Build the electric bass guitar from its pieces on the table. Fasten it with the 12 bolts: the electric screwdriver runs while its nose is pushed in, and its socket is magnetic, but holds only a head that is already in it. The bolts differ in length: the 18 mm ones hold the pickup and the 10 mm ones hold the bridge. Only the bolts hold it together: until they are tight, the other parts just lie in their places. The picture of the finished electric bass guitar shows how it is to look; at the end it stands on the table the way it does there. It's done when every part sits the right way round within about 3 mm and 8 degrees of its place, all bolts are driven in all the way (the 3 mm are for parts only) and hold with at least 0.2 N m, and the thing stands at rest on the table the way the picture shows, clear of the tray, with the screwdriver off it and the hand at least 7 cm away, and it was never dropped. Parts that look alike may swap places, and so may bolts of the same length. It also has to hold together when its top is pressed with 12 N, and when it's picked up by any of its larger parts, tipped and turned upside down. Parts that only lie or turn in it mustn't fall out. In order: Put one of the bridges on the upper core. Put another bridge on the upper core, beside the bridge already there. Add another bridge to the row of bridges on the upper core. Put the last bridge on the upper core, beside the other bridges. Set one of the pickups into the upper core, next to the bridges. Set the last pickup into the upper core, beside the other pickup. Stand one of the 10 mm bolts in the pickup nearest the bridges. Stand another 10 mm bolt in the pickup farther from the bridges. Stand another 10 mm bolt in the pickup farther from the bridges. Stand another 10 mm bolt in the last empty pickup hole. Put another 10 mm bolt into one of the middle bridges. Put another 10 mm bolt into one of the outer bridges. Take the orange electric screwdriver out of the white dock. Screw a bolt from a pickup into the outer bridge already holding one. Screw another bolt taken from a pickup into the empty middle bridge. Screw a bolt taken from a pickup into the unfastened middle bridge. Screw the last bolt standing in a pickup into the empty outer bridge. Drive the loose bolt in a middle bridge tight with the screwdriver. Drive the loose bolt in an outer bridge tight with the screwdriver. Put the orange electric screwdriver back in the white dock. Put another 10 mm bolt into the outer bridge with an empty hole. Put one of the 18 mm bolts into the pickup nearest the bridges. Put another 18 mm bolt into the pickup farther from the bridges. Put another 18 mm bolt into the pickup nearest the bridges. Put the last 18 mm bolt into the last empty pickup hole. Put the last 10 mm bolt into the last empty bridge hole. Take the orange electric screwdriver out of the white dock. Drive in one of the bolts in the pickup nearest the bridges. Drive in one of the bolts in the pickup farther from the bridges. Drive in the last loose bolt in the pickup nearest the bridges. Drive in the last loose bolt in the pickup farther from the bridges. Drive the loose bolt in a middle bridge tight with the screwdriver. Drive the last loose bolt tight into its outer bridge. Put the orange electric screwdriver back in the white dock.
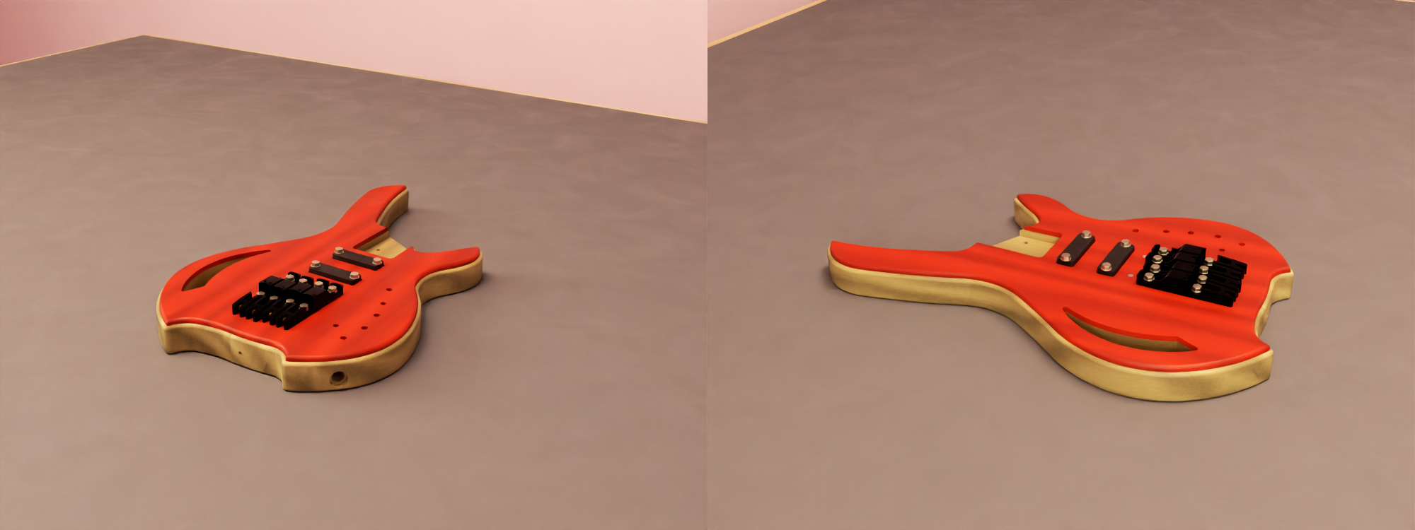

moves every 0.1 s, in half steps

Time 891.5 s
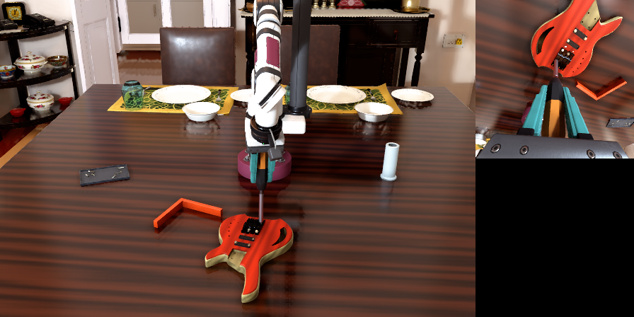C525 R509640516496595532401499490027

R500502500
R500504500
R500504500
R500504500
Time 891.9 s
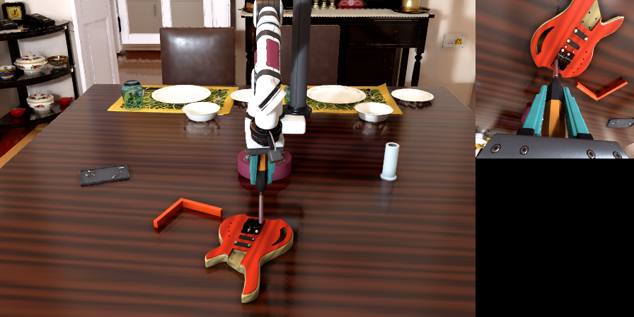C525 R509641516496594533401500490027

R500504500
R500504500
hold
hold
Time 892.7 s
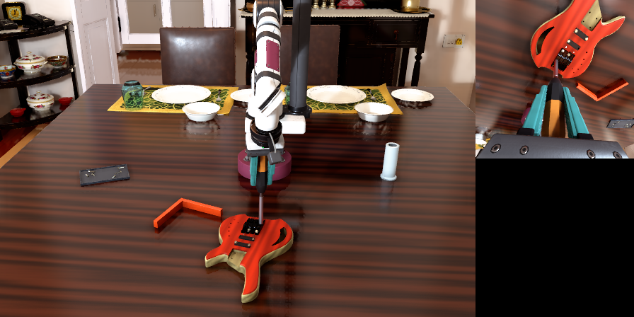C525 R509641516496594533401500490027

hold
hold
hold
hold
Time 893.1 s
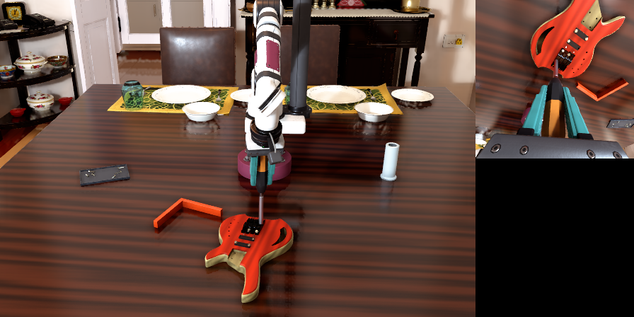C525 R509641516496594533401500490027

hold
hold
hold
hold
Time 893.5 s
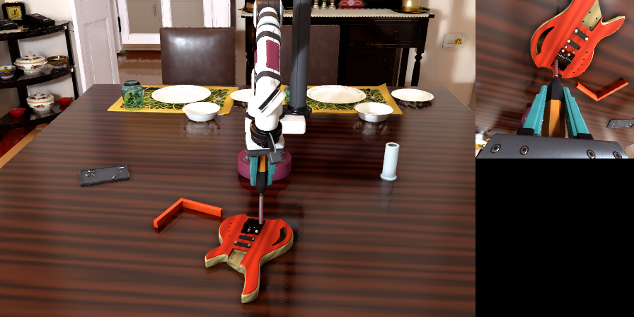C525 R509641516496594533401500490027

R502502500
R502506500
R500510500
R500512500
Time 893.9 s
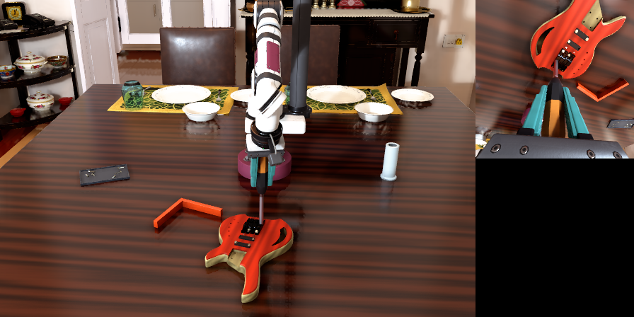C525 R509642516496594533401500490027

R500510500
hold
hold
hold
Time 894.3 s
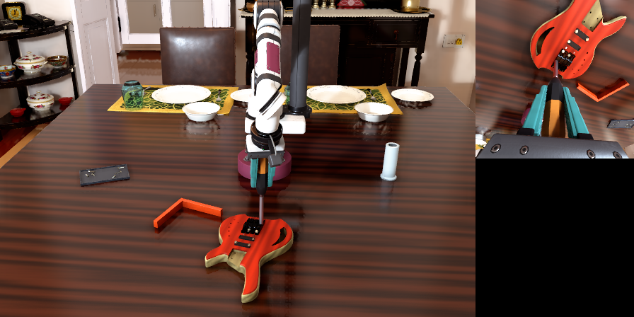C525 R509642516496594533401500490027

hold
hold
R500508500
hold
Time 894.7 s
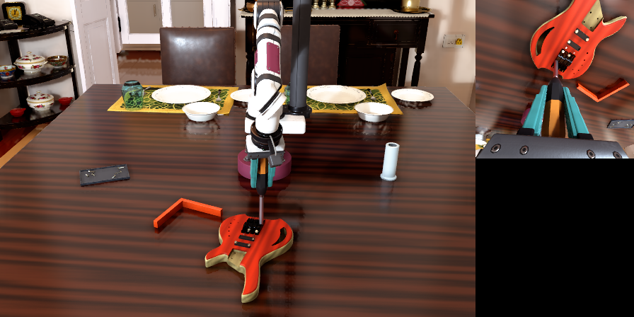C525 R509643516496594533401500490027

hold
hold
hold
hold
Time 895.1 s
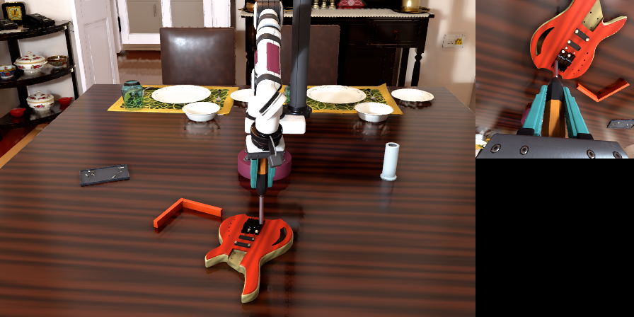C525 R509643516496594533401500490027

hold
hold
R500508500
hold
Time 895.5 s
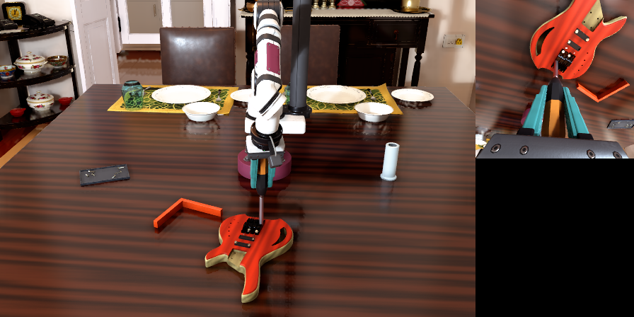C525 R509643516496594533401500490027

hold
hold
hold
hold
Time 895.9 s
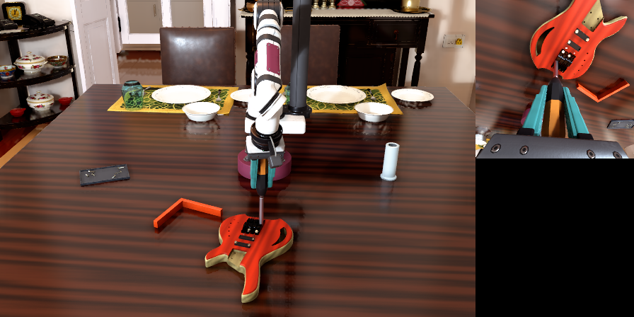C525 R509643516496594533401500490027

R500508500
hold
hold
hold
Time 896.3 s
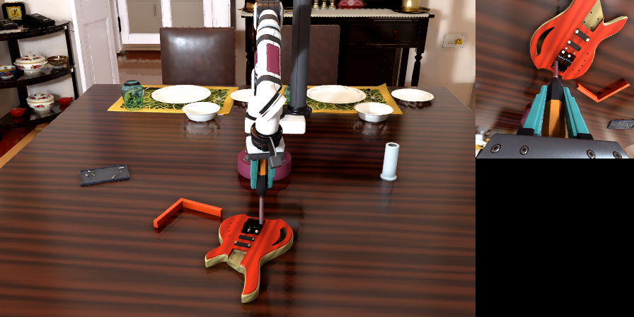C525 R509643516496594533401500490027

hold
hold
R500508500
hold
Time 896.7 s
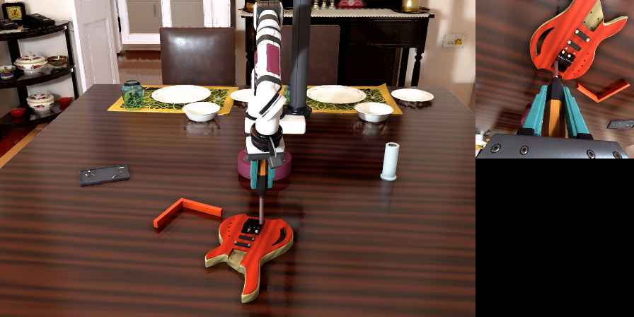C525 R509643516496594533401500490027

hold
hold
hold
hold
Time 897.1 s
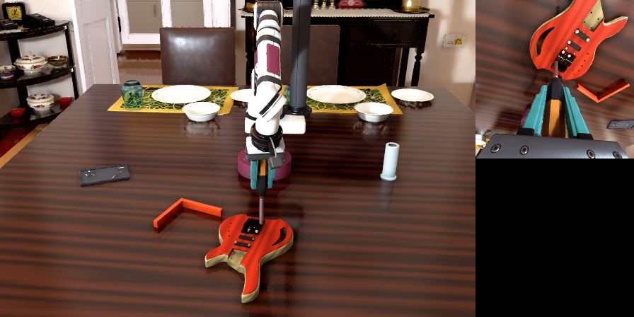C525 R509644516496594533401500489027

hold
hold
R500508500
hold
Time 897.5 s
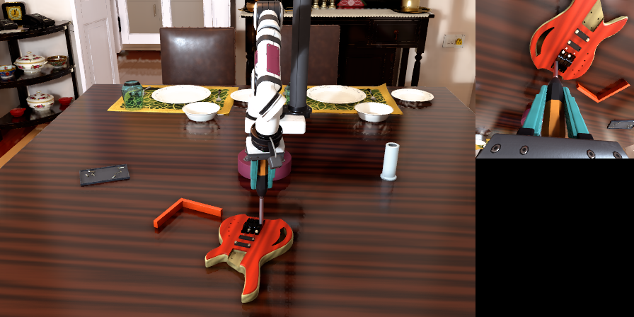C525 R509644516496594533401500490027

hold
hold
R500510500
hold
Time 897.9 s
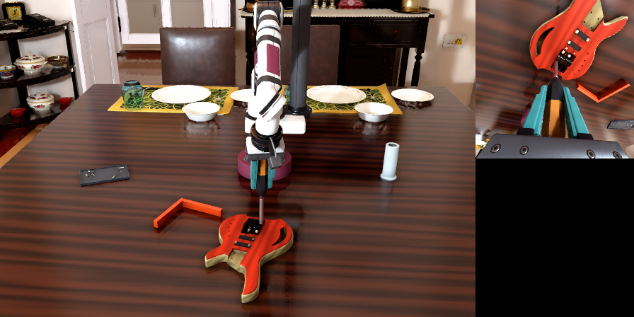C525 R509644516496594533401500490027

hold
hold
hold
hold
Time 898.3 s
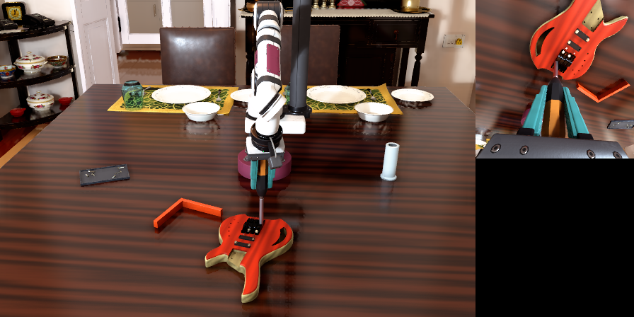C525 R509644516496594533401500490027

hold
hold
hold
hold
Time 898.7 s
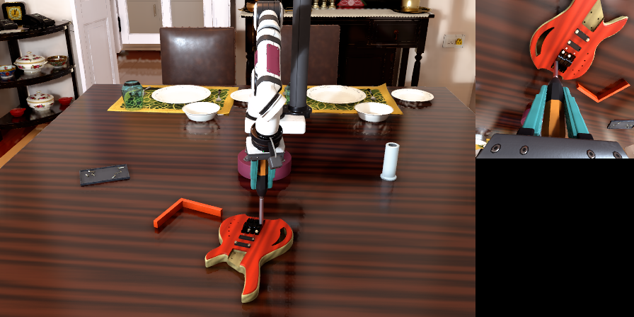C525 R509644516496594533401500490027

hold
hold
hold
hold
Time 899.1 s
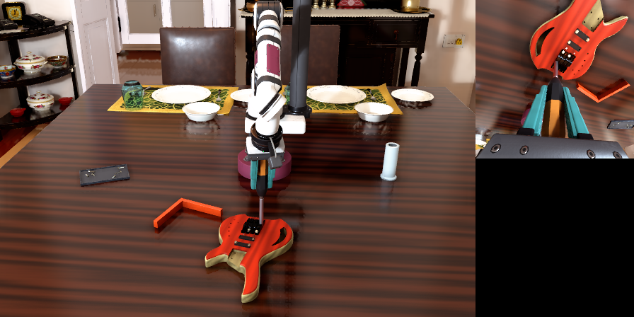C525 R509644516496594533401500490027

hold
hold
hold
hold
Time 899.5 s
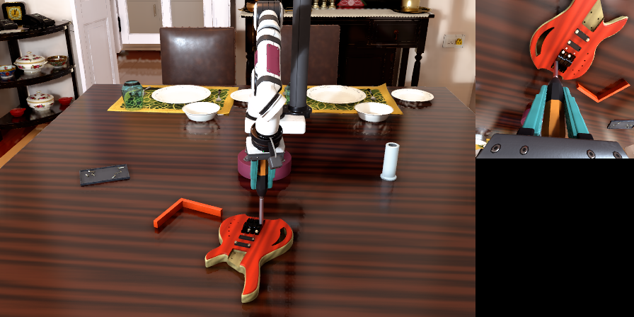C525 R509644516496594533401500490027

hold
hold
hold
hold
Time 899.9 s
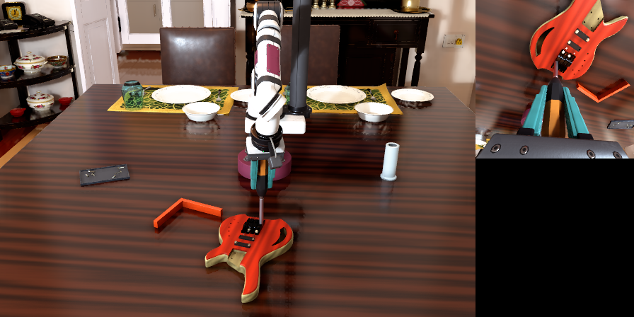C525 R509644516496594533401500490027

hold
hold
hold
hold
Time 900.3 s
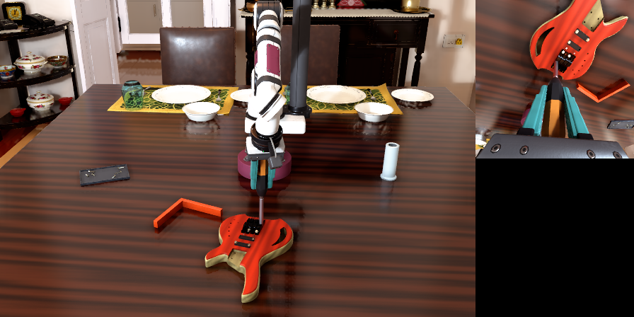C525 R509644516496594533401500490027

hold
hold
hold
hold
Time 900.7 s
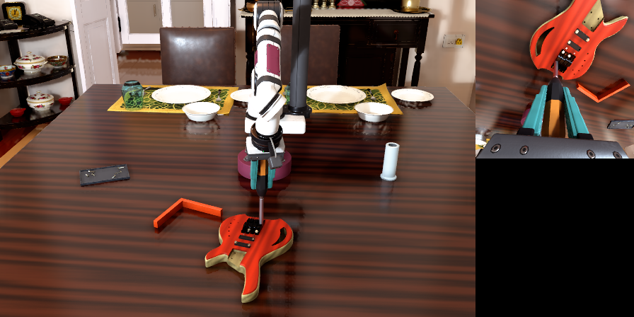C525 R509644516496594533401500490027

hold
hold
R500508502
R500504502
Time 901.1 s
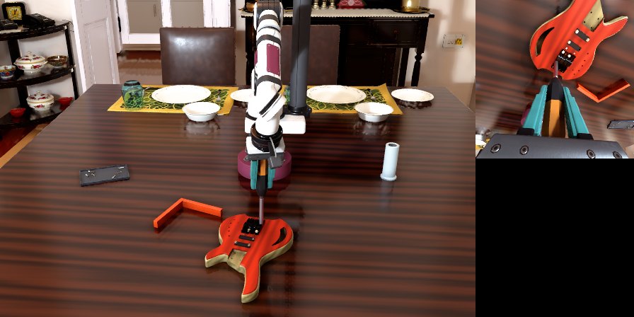C525 R509644516496594533401500490027

R500500500498498498500
R500498500500494498500
R500498500500492500500
R502496500
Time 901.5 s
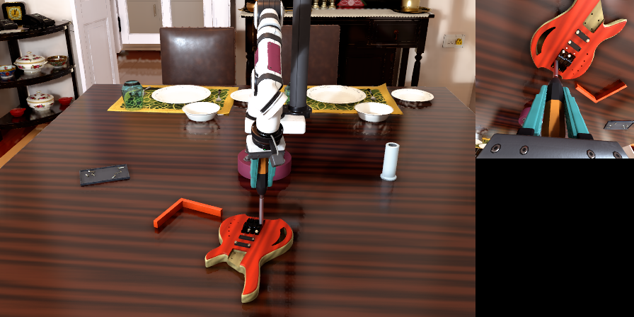C525 R509643516495594533401500486027

R502494500
R500490500
R500486500
R500484500500502500500
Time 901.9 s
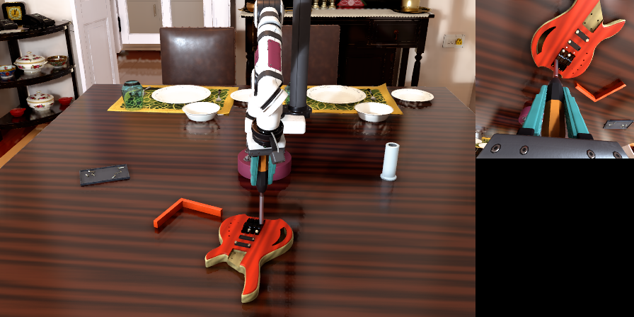C525 R509641516495594532401500486027

R500484500500504500500
R500486500500506500500
R500492500
R500496500500502500500
